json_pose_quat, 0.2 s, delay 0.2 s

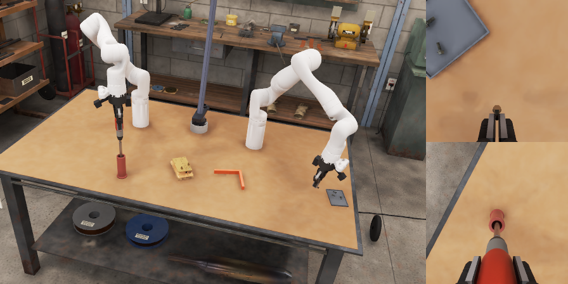R 550 -221 281, 0 1 -100, -86 -51 -1, 34. L 421 657 89, -7 -16 -98, 91 -42 1, 3. Camera 1915 461 1125, -84 -16 -52, -23 97 8
{"right": {"position": [0.550, -0.221, 0.281], "rotation": [0.004, -0.869, 0.495, 0.001], "gripper": 0.034}, "left": {"position": [0.421, 0.657, 0.089], "rotation": [0.051, 0.839, 0.537, -0.072], "gripper": 0.003}}

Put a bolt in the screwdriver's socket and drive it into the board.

{"right": {"position": [0.533, -0.187, 0.339], "rotation": [0.001, -0.917, 0.398, 0.003], "gripper": 0.000}, "left": {"position": [0.427, 0.558, 0.111], "rotation": [0.141, 0.935, 0.301, -0.122], "gripper": 0.002}}
